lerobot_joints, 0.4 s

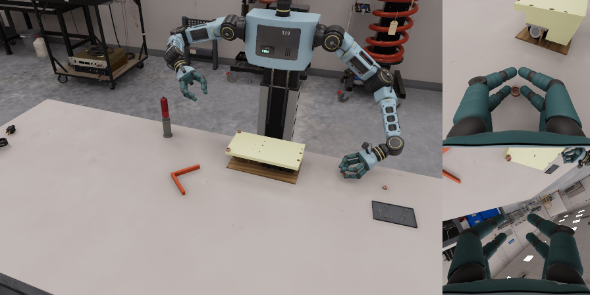R joints -15 74 12 120 118 -41 -108, 483 -232 319, 52 74 -42, -59 67 45, 35, tips 18 -26 131, 19 25 131, -19 25 131, -19 -25 131. L joints -2 57 -18 62 138 -66 -23, 426 391 43, 44 -77 -47, -87 -50 1, 1, tips 18 11 128, 19 -7 127, -19 -16 130, -19 14 130. Torso joints 741. Base. Camera 1589 283 929, -76 -28 -59, -35 94 0
{"right_j1.pos": -14.5, "right_j2.pos": 74.5, "right_j3.pos": 11.6, "right_j4.pos": 119.6, "right_j5.pos": 117.8, "right_j6.pos": -40.9, "right_j7.pos": -108.4, "right_grip.pos": 31, "right_thumb_x.pos": 18.3, "right_thumb_y.pos": -25.5, "right_thumb_z.pos": 130.7, "right_index_x.pos": 18.6, "right_index_y.pos": 25.3, "right_index_z.pos": 131.1, "right_middle_x.pos": -18.6, "right_middle_y.pos": 25.0, "right_middle_z.pos": 131.0, "right_ring_x.pos": -18.6, "right_ring_y.pos": -25.0, "right_ring_z.pos": 131.0, "left_j1.pos": -1.9, "left_j2.pos": 57.2, "left_j3.pos": -18.3, "left_j4.pos": 61.7, "left_j5.pos": 137.7, "left_j6.pos": -65.6, "left_j7.pos": -23.4, "left_grip.pos": 1, "left_thumb_x.pos": 18.4, "left_thumb_y.pos": 10.5, "left_thumb_z.pos": 128.1, "left_index_x.pos": 18.6, "left_index_y.pos": -6.5, "left_index_z.pos": 126.9, "left_middle_x.pos": -18.6, "left_middle_y.pos": -15.9, "left_middle_z.pos": 129.9, "left_ring_x.pos": -18.6, "left_ring_y.pos": 14.4, "left_ring_z.pos": 130.0, "t1.pos": 740.9, "forward.pos": 0.0, "left.pos": 0.0, "turn_left.pos": 0.0}

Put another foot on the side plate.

{"right_j1.pos": -14.6, "right_j2.pos": 74.5, "right_j3.pos": 11.6, "right_j4.pos": 119.6, "right_j5.pos": 117.8, "right_j6.pos": -40.9, "right_j7.pos": -108.5, "right_grip.pos": 31, "right_thumb_x.pos": 18.3, "right_thumb_y.pos": -24.8, "right_thumb_z.pos": 130.7, "right_index_x.pos": 18.6, "right_index_y.pos": 24.7, "right_index_z.pos": 131.1, "right_middle_x.pos": -18.6, "right_middle_y.pos": 25.4, "right_middle_z.pos": 131.0, "right_ring_x.pos": -18.6, "right_ring_y.pos": -24.8, "right_ring_z.pos": 131.0, "left_j1.pos": -6.5, "left_j2.pos": 63.0, "left_j3.pos": -16.7, "left_j4.pos": 73.3, "left_j5.pos": 140.6, "left_j6.pos": -59.6, "left_j7.pos": -18.1, "left_grip.pos": 1, "left_thumb_x.pos": 18.4, "left_thumb_y.pos": 10.6, "left_thumb_z.pos": 128.1, "left_index_x.pos": 18.6, "left_index_y.pos": -6.5, "left_index_z.pos": 126.8, "left_middle_x.pos": -18.6, "left_middle_y.pos": -8.0, "left_middle_z.pos": 127.1, "left_ring_x.pos": -18.6, "left_ring_y.pos": 7.5, "left_ring_z.pos": 127.5, "t1.pos": 740.6, "forward.pos": 0.0, "left.pos": 0.1, "turn_left.pos": 0.0}
